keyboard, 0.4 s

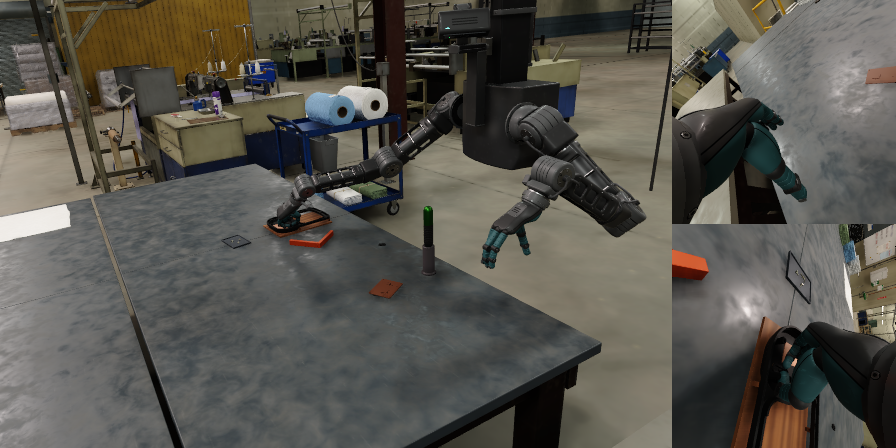R -247 756 1964, 9 87 49, -98 16 -9, 1, tips 17 34 107, 19 56 108, 7 45 63, -10 43 56. L 377 546 1117, 0 100 0, 95 0 32, 96, tips 15 12 123, 21 -106 124, 4 -106 125, -13 -107 122. Base. Camera 772, -3 36 93, 100 8 0

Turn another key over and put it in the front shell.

R> x1 thumb -1 -3 1 index -1 2 1
